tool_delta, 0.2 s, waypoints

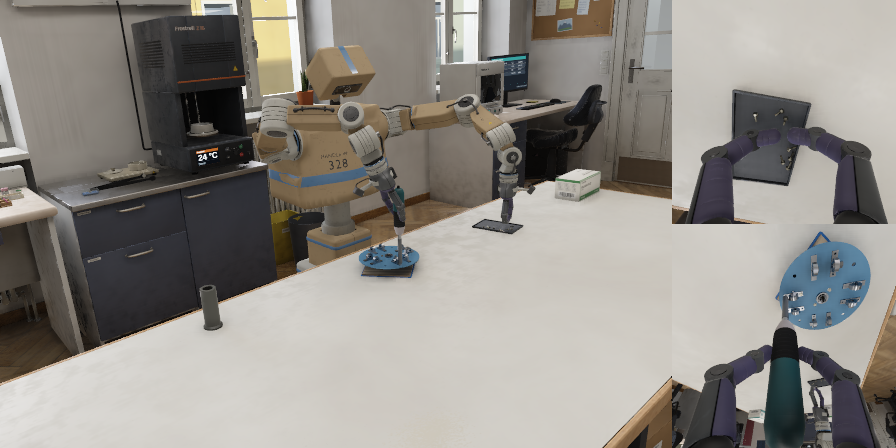R 145 455 1457, 37 92 14, -33 -1 94, 24, tips 0 -19 145, 0 21 146. L 549 615 1792, 0 100 0, -47 0 -88, 6, tips 0 12 130, 0 -11 130. Base. Camera 643, -2 31 95, 100 7 0

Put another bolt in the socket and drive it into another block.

R500500500500500500485t500527487i500459477 L499502509496500499501t500500500i500499500 B500500500
